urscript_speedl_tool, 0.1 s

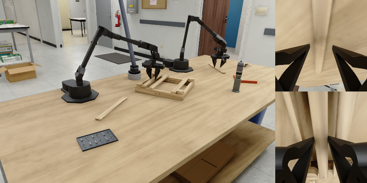R 103 455 1359, 0 100 0, 89 0 -46, 28. L 690 481 1780, -3 97 25, -100 -1 -8, 50. Camera 512, 0 37 93, 100 0 0

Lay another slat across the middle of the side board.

speedl(in_tool([0.001, -0.002, 0.011, 0.02, -0.02, 0.00]), a=5) # right
rq_move(185) # right
speedl(in_tool([0.008, -0.012, 0.018, 0.03, 0.01, -0.02]), a=5) # left
rq_move(63) # left
